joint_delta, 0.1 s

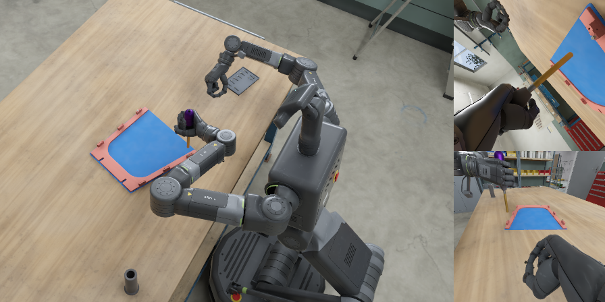R joints 64 59 -48 77 120 -86 -31, 479 -301 72, -45 36 -82, 59 81 3, 0, tips 18 41 105, 19 54 106, 6 45 63, -10 43 56, -22 42 51. L joints 97 21 -96 127 6 -93 3, 523 18 202, 89 43 -14, -42 90 14, 0, tips 35 -62 103, 19 -35 71, 5 -34 71, -9 -29 68, -21 -28 66. Torso joints 185. Base. Camera -3 1028 1631, 17 -57 -80, -89 -44 12

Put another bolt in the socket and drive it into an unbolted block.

R490476497554494585657501t502514491i503486491m500500500r500500500l501500500 L477524550502503480560500t499498499i501491486m500489484r499487482l499489482 B500500500
